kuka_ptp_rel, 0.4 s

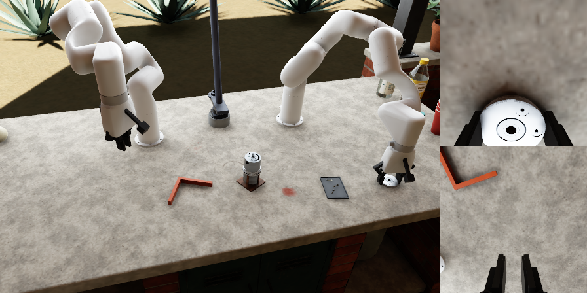R joints 56 -37 -54 127 -30 79 -32, 431 -411 270, 0 0 -100, 72 -69 0, 17. L joints -52 34 32 114 -27 40 -12, 551 525 24, 0 0 -100, -15 -99 0, 62. Camera 1367 -335 930, -77 19 -61, 24 97 0

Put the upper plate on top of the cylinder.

L: PTP_REL {A1 -0.07, A2 -0.26, A3 0.14, A4 0.01, A5 0.19, A6 0.21, A7 -0.11}
L: GRIP(51.9)
